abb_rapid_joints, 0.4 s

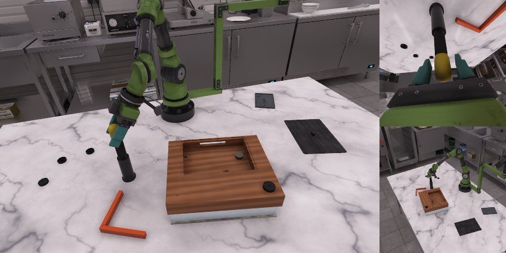R joints 45 13 28 112 145 -58 -72, 363 -252 185, 10 -57 -82, 98 18 0, 58. Camera 941 -127 592, -80 16 -58, 23 97 -5
MoveAbsJ [45.3,13.4,28.0,111.9,144.6,-58.4,-71.6], vmax, fine, tool0;
g_MoveTo 58.0;

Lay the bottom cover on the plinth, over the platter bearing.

MoveAbsJ [45.8,11.7,28.4,110.4,147.7,-60.4,-74.0], vmax, fine, tool0;
